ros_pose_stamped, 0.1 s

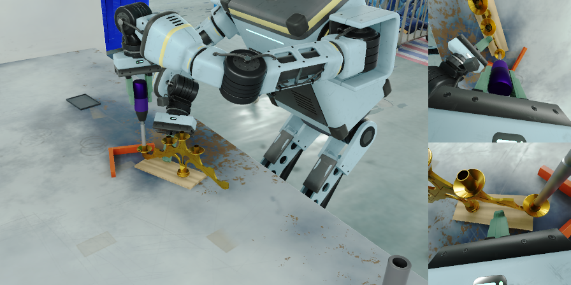R 503 12 785, 53 47 -70, 66 -75 -1, 0. L 548 -37 955, 0 1 -100, 99 -17 0, 36. Base. Camera 1000 1012 1442, -48 -73 -48, -84 54 1
right_pose: {position: {x: 0.5032, y: 0.0123, z: 0.7846}, orientation: {x: -0.865, y: -0.323, z: -0.359, w: 0.137}}
right_gripper: {position: 0.0000}
left_pose: {position: {x: 0.5481, y: -0.0374, z: 0.9547}, orientation: {x: -0.765, y: -0.644, z: -0.005, w: 0.005}}
left_gripper: {position: 0.0358}
base: {forward: 0.0000, left: 0.0000, turn_left: 0.000}

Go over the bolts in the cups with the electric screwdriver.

right_pose: {position: {x: 0.5032, y: 0.0124, z: 0.7846}, orientation: {x: -0.865, y: -0.323, z: -0.359, w: 0.138}}
right_gripper: {position: 0.0002}
left_pose: {position: {x: 0.5480, y: -0.0375, z: 0.9547}, orientation: {x: -0.764, y: -0.645, z: -0.004, w: 0.006}}
left_gripper: {position: 0.0003}
base: {forward: -0.0002, left: 0.0000, turn_left: 0.000}
